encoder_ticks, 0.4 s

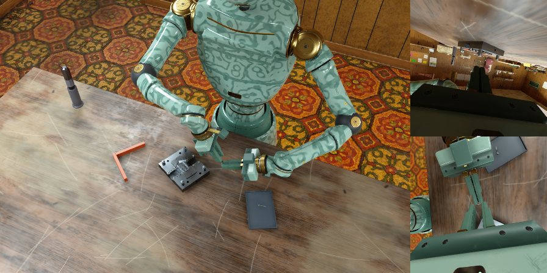R joints 87 9 -77 81 114 -92 -4, 511 79 122, -8 41 -91, 99 17 -1, 15. L joints 42 48 -49 100 134 -47 117, 505 102 75, 21 -94 -29, 98 21 0, 2. Torso joints 241. Base. Camera 1304 407 1279, -57 -27 -77, -41 91 -2
3038,2153,1168,2971,3343,1006,2003,15,2527,2592,1485,3181,3568,1514,3374,2,241,0,0,2048

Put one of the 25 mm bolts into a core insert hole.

3035,2151,1173,2972,3342,1006,1979,15,2527,2592,1485,3181,3568,1514,3374,0,241,0,0,2048
